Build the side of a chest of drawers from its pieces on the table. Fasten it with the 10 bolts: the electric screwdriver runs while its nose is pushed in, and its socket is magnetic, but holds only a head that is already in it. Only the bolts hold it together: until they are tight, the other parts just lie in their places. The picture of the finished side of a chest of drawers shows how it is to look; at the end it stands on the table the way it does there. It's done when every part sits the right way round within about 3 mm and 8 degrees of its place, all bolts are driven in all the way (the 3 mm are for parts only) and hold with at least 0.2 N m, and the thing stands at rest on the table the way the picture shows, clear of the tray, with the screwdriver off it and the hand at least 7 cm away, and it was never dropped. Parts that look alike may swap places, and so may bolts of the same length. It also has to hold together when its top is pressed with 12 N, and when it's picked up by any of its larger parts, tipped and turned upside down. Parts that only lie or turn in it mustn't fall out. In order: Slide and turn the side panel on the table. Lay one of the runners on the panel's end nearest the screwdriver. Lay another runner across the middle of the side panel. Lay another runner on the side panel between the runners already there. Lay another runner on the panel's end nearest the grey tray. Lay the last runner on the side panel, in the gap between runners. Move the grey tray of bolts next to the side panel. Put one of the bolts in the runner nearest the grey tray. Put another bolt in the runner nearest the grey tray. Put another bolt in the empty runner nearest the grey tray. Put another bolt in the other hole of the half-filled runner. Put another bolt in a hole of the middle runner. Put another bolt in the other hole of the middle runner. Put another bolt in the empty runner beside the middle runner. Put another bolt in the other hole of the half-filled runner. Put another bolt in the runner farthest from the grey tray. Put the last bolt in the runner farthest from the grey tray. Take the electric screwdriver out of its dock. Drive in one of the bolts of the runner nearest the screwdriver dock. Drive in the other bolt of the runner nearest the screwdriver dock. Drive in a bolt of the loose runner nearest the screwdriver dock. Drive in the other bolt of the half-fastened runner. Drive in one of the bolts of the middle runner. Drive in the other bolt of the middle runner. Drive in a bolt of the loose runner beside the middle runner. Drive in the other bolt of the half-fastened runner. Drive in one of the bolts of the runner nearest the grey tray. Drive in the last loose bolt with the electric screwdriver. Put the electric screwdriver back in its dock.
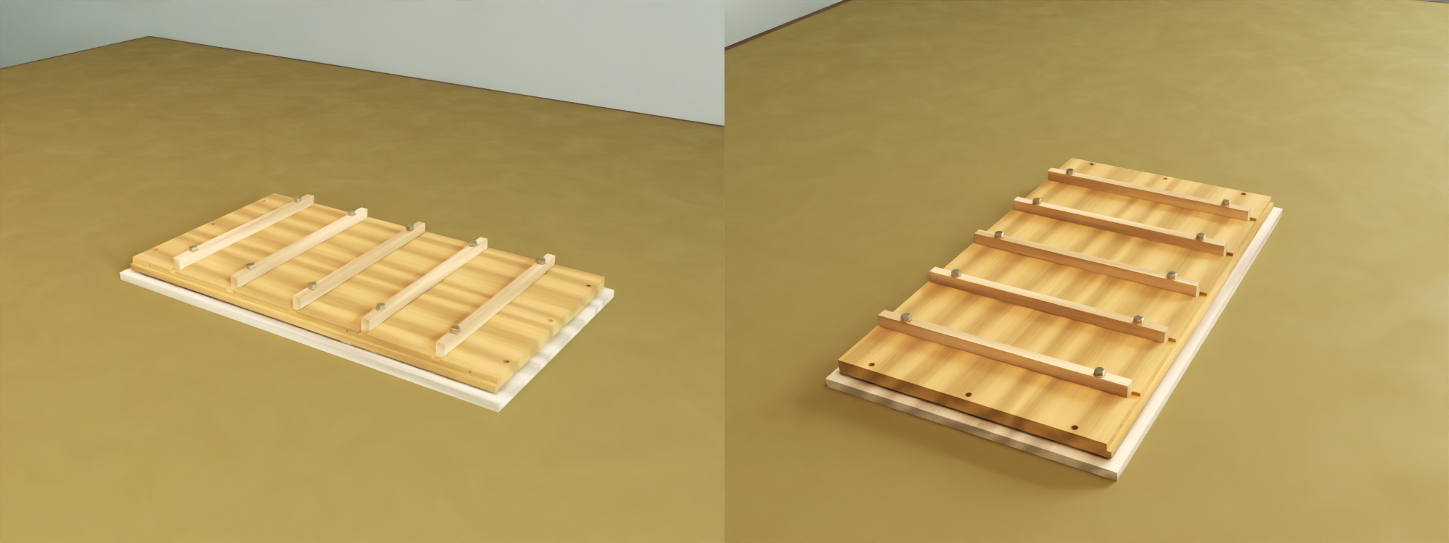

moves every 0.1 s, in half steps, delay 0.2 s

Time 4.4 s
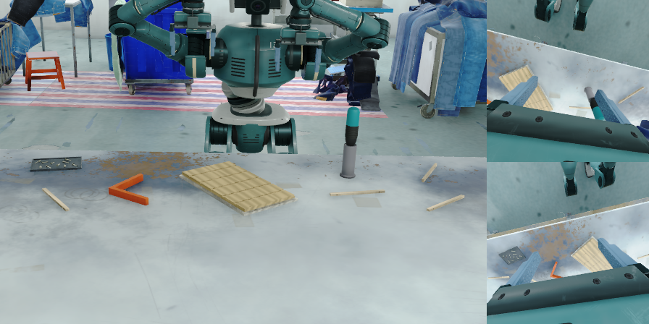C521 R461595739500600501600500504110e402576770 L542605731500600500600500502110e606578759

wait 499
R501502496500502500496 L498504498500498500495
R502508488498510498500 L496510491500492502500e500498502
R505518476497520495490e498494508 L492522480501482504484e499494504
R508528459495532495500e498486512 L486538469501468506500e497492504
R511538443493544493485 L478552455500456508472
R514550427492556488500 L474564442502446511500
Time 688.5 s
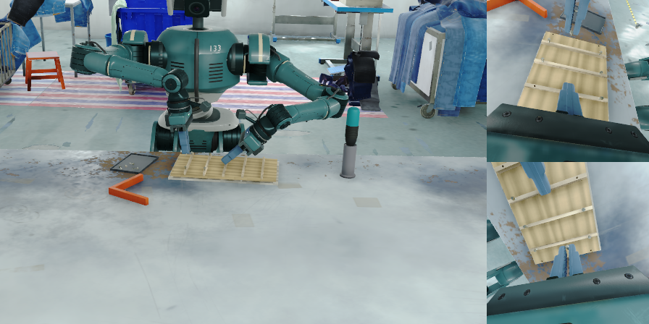C521 R464660693527596500491503400006e382600721 L488669698427568505508502600000e576634753

R583506459488498445500
R566510466490498455500
R548516475492498468500
R531522486496498479500
R515522495
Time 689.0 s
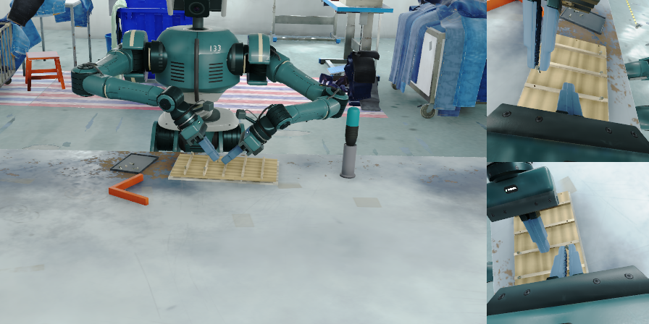C521 R484662683566574493493497400006e382617721 L488669698427568505508502600000e576634753

R504520499498500498500
R502514500
R500510500
hold
hold
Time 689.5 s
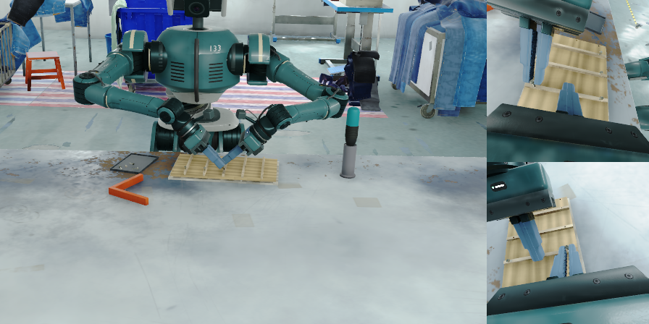C521 R486666682570571492493496400006e383621721 L488669698427568505508502600000e576634753

hold
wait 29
R500504498
R500506498
R500506500
R500504500
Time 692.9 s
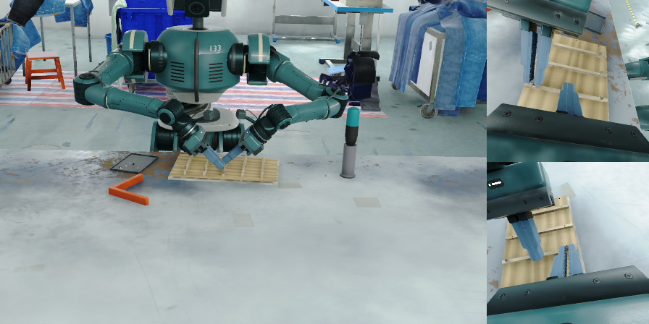C521 R486667682570571492493496400006e383621721 L488669698427568505508502600000e576634753

R500504500
R500506500
hold
R500504500
R500504500
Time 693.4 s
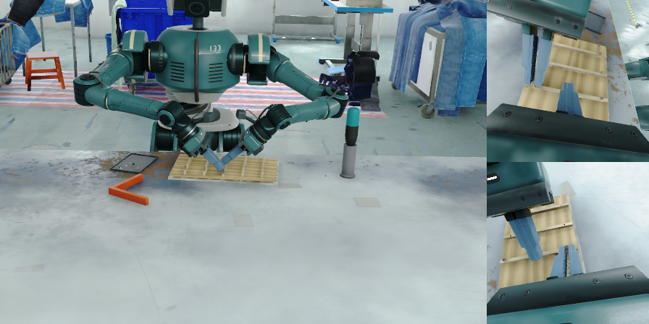C521 R486668682570571492493496400006e383622721 L488669698427568505508502600000e576634753

R500506500
hold
R500504500
R500504500
R500506500
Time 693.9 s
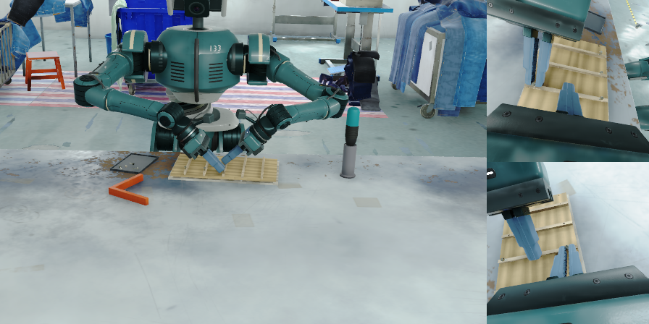C521 R486669682570571492493496400006e383622721 L488669698427568505508502600000e576634753

hold
hold
R500502500
hold
hold
Re501528506
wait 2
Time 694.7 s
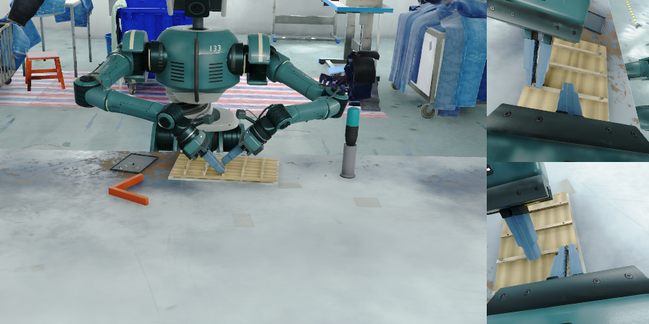C521 R486669682570571492494496400006e383625722 L488669698427568505508502600000e576634753

hold
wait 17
R500502500500500500514
R500502500500500500507
hold
hold
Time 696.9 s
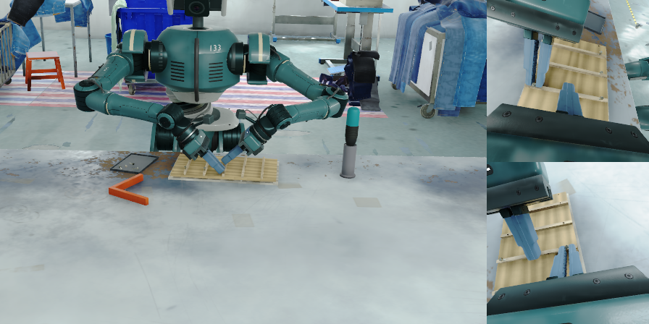C521 R486670682570571492493496400013e383626722 L488669698427568505508502600000e576634753

hold
hold
hold
hold
hold
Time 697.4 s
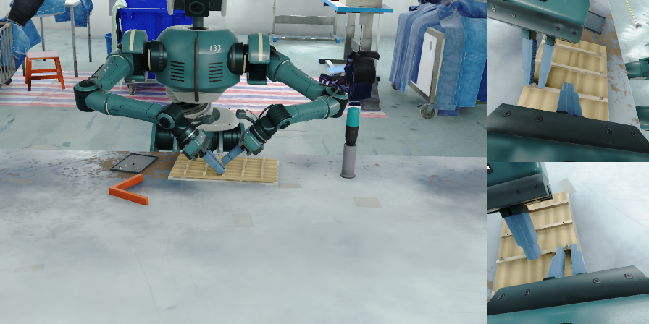C521 R486670682570571492493496400013e383626722 L488669698427568505508502600000e576634753

hold
hold
hold
hold
hold
hold
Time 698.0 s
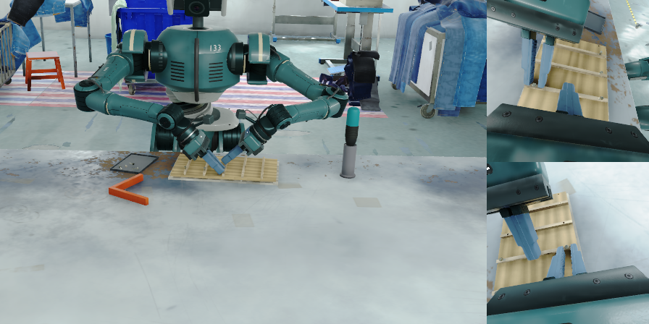C521 R486670682570571492493496400013e383626722 L488669698427568505508502600000e576634753

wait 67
R500496500
R500490500
R500484500
R498478500502500502500
R491474502505500505500
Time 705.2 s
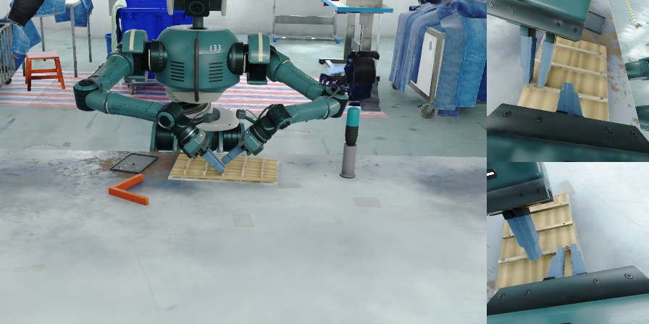C521 R486668682570571492493496400013e383625722 L488669698427568505508502600000e576634753

R478474508510502512500
R459478512516506521500
R441484519523510531500
R422490526529512542500
R407494531533514549503
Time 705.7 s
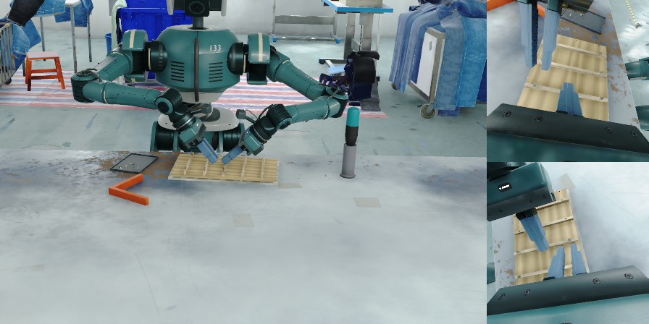C521 R475661686554584500487508401013e381617721 L488669698427568505508502600000e576634753

R398498533533516553500
R398502535530516557497
R398502535528516558500
R398502533523518559500
R398502531521518559500
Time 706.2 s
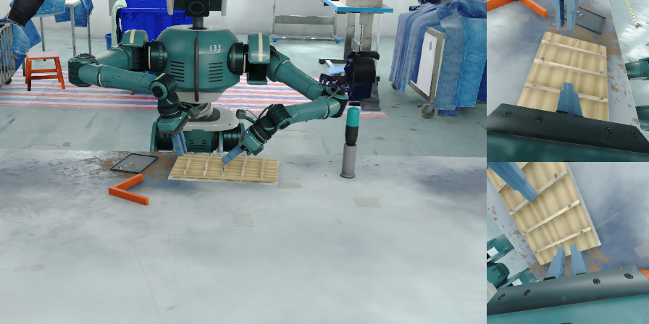C521 R450660694512597519466522409012e380605721 L488669698427568505508502600000e576634753

R398506531519518561500e510476500
R405514531515516562500e515470499
R415520529511512557500e523466498
R431526521507510546500e525472497
R450530515506508534500
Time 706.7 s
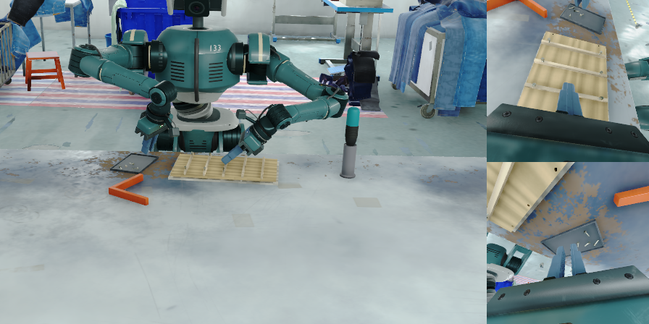C521 R425662703465587535443510419012e383597721 L488669698427568505508502600000e575634753

R468528506504504521500
R485526503502502511500
R494518501
R500510500
hold
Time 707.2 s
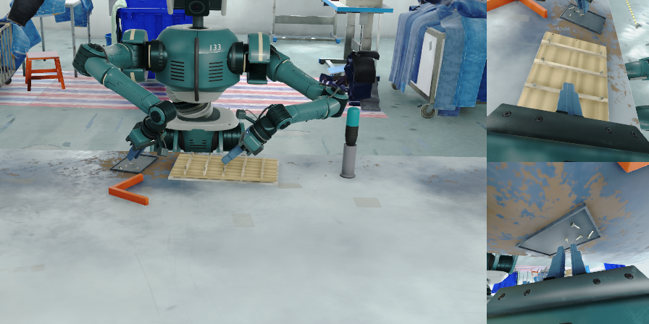C521 R417669705451578539438501421012e386599720 L488669698427568505508502600000e575634753

hold
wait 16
R498502500500502500500
R496504499498506502500
R496508501498508502500
R498510502500506500500
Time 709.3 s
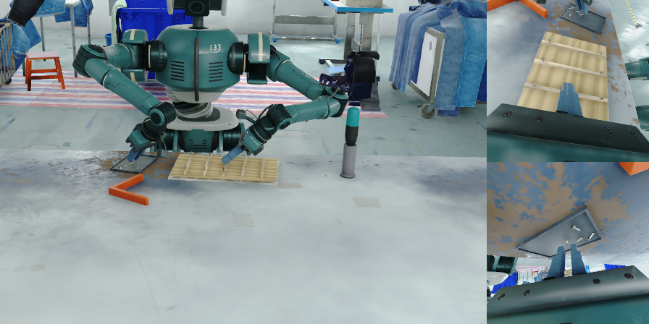C521 R417669705452578539437501422012e385599720 L488669698427568505508502600000e575634753

R500510500
R500510500500502500500
R500510500
R500508500
R500504500
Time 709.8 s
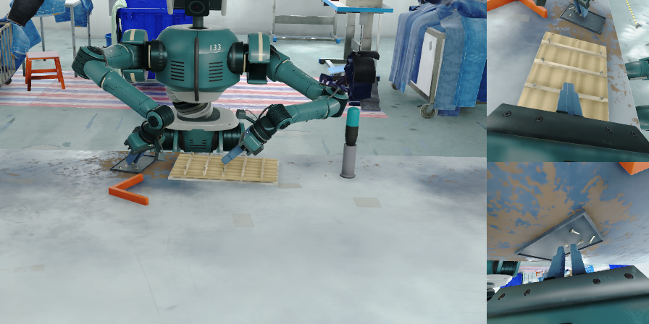C521 R416672705453578541434500425012e385601720 L488669698427568505508502600000e575634753

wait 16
R500504500500500500488
hold
hold
hold
hold
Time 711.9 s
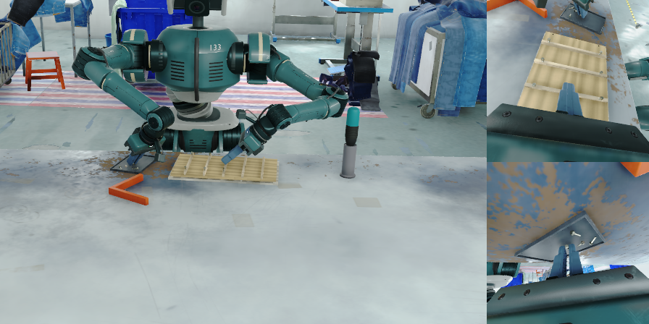C521 R417672705453578541434500425006e385601720 L488669698427568505508502600000e575634753

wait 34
R498500498
R498496498
R504486499499498496500 L500502500
R514476501500498492500 L502496500
R532470502499496482500 L504490501
R550466505497494473500e491476506 L506484499
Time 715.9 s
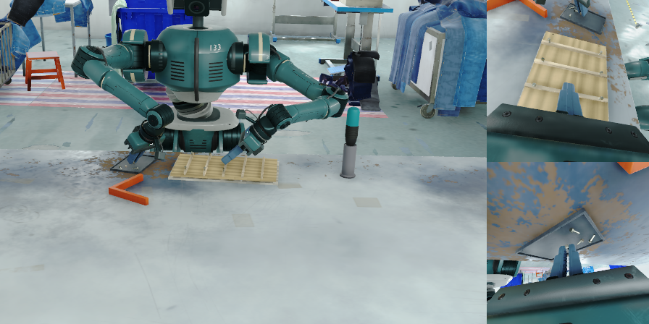C521 R418670705455580540435502424006e384599721 L488669698427568505508501600000e575634753

R568464507495492462500 L515484499
R582466508494490456500 L525488499
R592474507491488451500 L537494497502502500500
R596486508489488451500 L544498496
R600494509489488451500 L544502496
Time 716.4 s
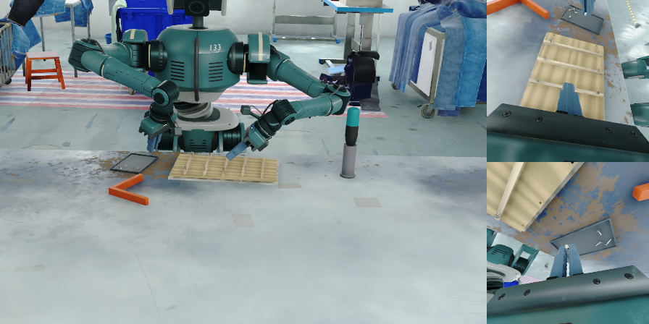C521 R437661707484593533446519418006e381595722 L493665697427568506509501600000e578632755

R602500507487486453500 L535506497
R602502507482486454500e505516497 L525508497
R604500510481486452500 L516508499
R606498508479486451500 L508506502
R605500506476488453500
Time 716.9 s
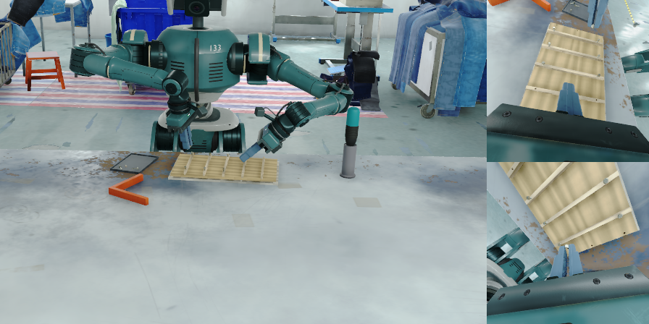C521 R464660710523595520469527409006e382600721 L502666697427568506509501600000e580632758

R606502508474488454500
R604502508473488458500
R597506506473490460500
R582510506474492465500e525524495
R560514505481494474500 Le500498498
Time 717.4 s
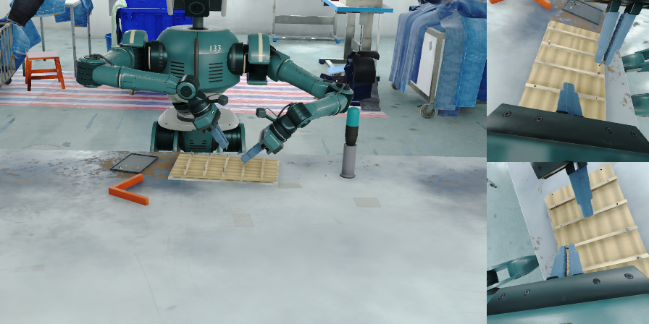C521 R493660712559581503488512401006e388608719 L502667697427568506509501600000e580632758

R540518504487496483500e517522497
R522520502494498491500 Le498492500
R508524502e504520501 L500504500
R502516500498500500500
R498514500
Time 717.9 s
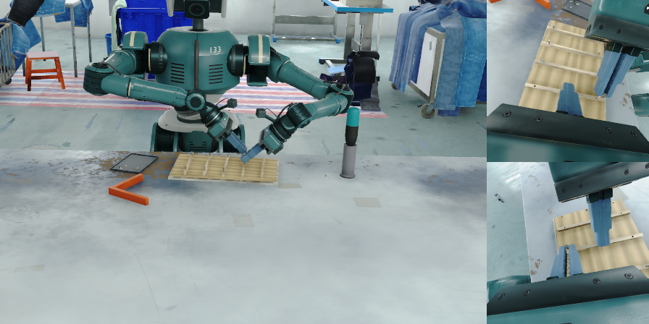C521 R503665713570571498493503400006e392613718 L502666697427568506509501600000e580631758

R498506498
hold
R500500500
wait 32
L498502500
L496506499
L498508500
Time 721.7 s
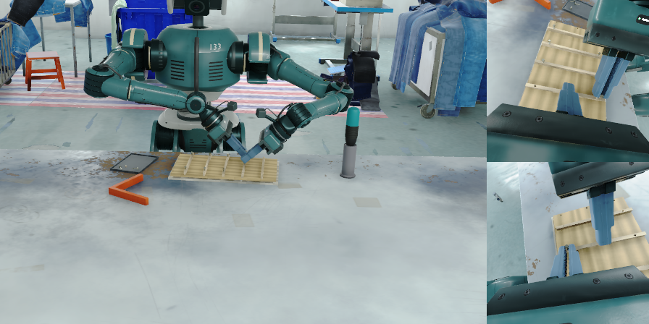C521 R502667713570571497493503400006e392614719 L502667697427568506509501600000e580631758

L500506500
L500506500
L500508500
L500506500
L500508502
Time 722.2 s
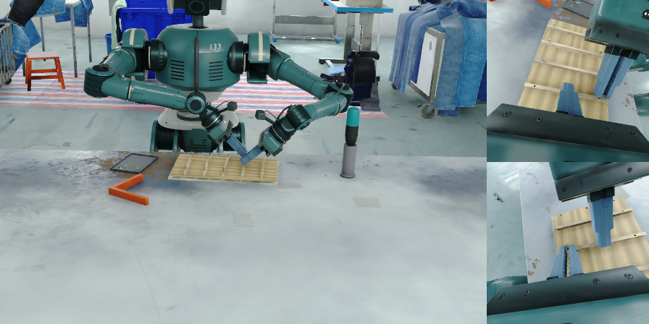C521 R502667713570571497493503400006e392614719 L502669697427568506509501600000e580632758

hold
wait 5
Le493522503
hold
L500506500
hold
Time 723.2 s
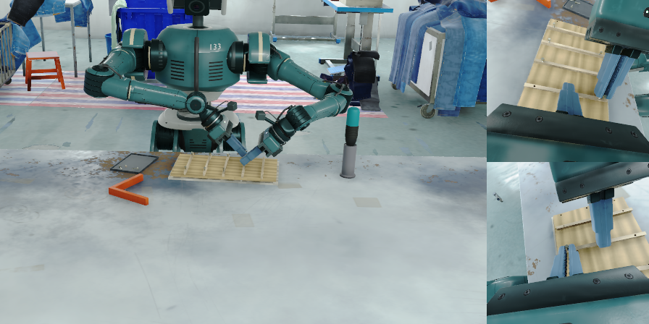C521 R502667713570571497493503400006e392614719 L502669697426567506509501600000e579634758

hold
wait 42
R500502502
R500504502
R500506502
hold
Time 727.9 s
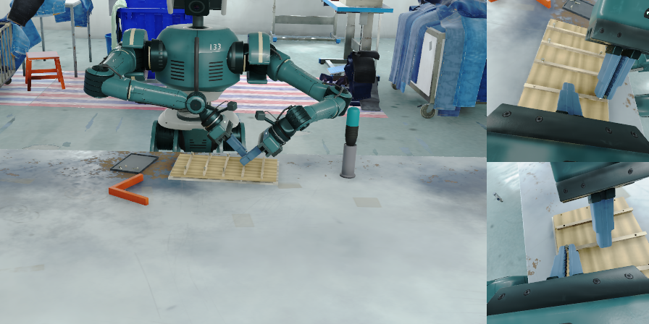C521 R502667713570571497493503400006e392614719 L502669697427568506509501600000e579634758

R500504500
R500504500
R500506500
hold
hold
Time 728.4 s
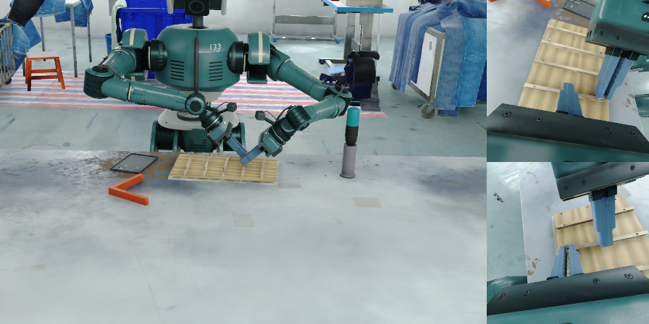C521 R502668713570571497493503400006e392615719 L502669697427568506509501600000e579634758

hold
R500502500
R500504500
R500506500
hold
R502504500
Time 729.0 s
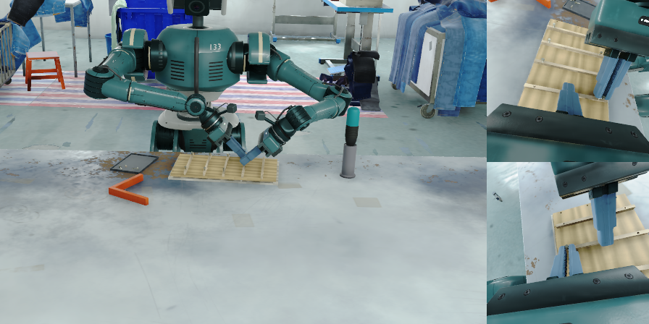C521 R502669713570571497493503400006e392615719 L502669697427568506509501600000e579634758

R502506500
R500506500
R500504500
R500504500
hold
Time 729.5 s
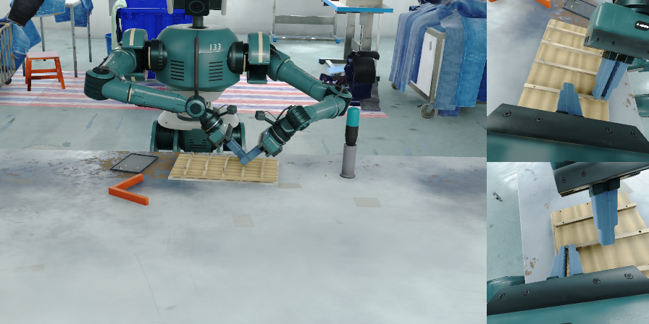C521 R502670713570571497493503400006e392616719 L502669697427568506509501600000e579634758

hold
hold
Re491588517
hold
hold
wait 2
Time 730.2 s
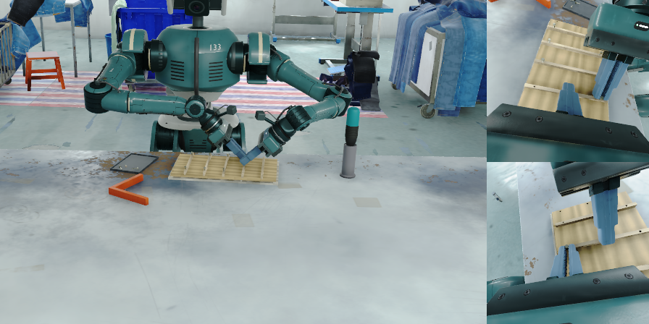C521 R502670713570571497493502400006e391627721 L502669697427568506509501600000e579634758

hold
hold
hold
hold
hold
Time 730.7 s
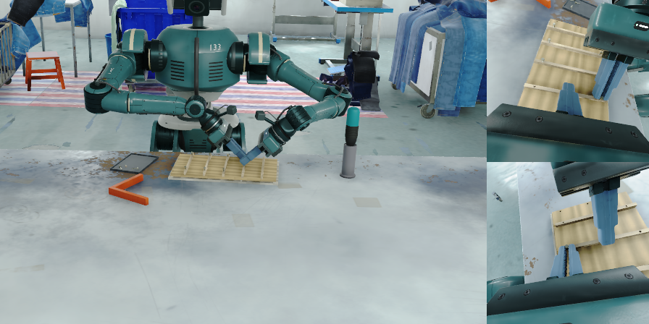C521 R502670713570571497493503400006e391627721 L502669697427568506509501600000e579634758

hold
hold
hold
hold
hold
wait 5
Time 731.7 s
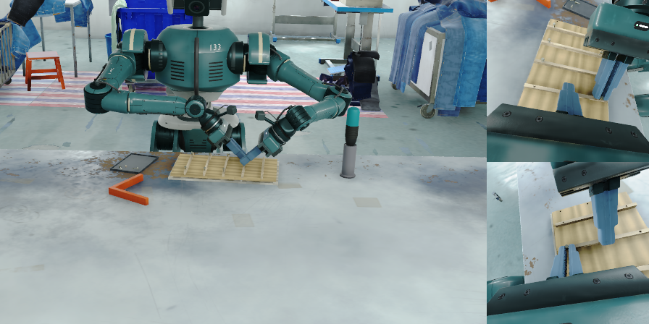C521 R502670713570571497493503400006e391627721 L502669697427568506509501600000e579634758

R500502500500500500514
R500502500500500500507
hold
hold
hold
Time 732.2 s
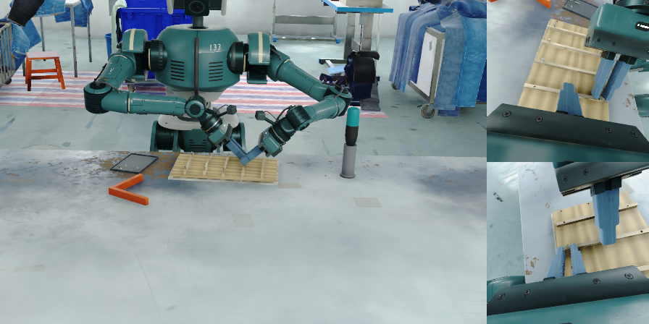C521 R502670713570571497493502400013e391627721 L502669697427568506509501600000e579634758

hold
hold
hold
hold
hold
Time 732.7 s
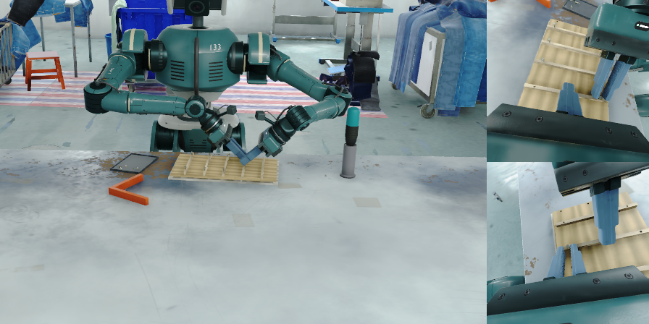C521 R502670713570571497493502400013e391627721 L502669697427568506509501600000e579634758

hold
hold
hold
hold
hold
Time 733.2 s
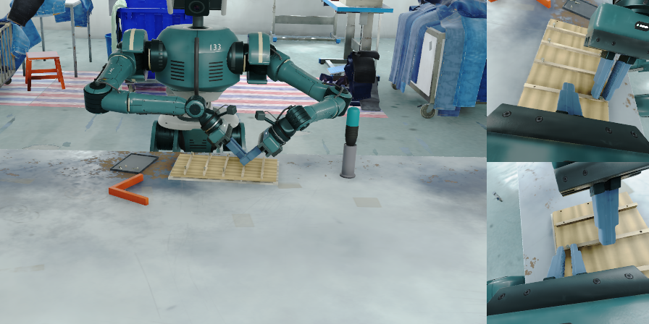C521 R502670713570571497493502400013e391627721 L502669697427568506509501600000e579634758

hold
hold
hold
hold
hold
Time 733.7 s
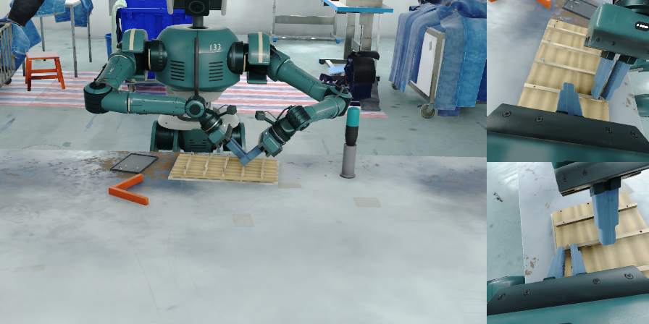C521 R502670713570571497493502400013e391627721 L502669697427568506509501600000e579634758

hold
hold
hold
hold
hold
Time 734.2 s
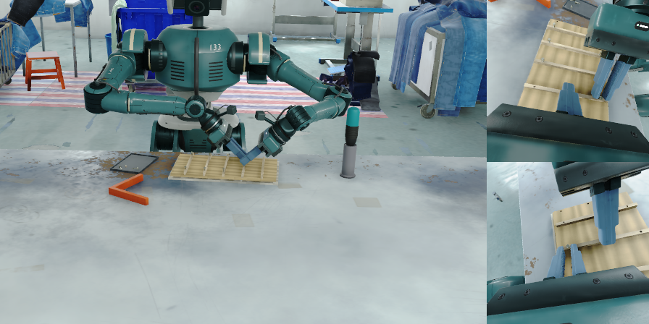C521 R502670713570571497493502400013e391627721 L502669697427568506509501600000e579634758

hold
hold
hold
hold
hold
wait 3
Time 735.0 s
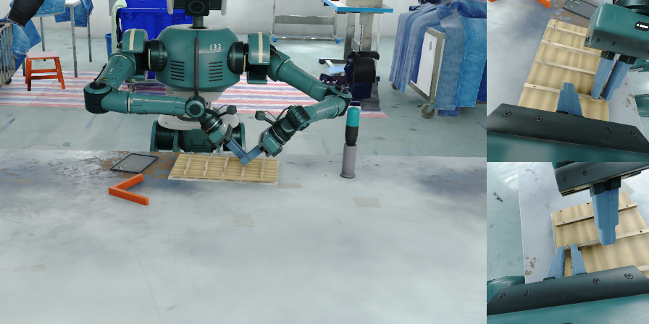C521 R502670713570571497493502400013e391627721 L502669697427568506509501600000e579634758

hold
hold
hold
hold
hold
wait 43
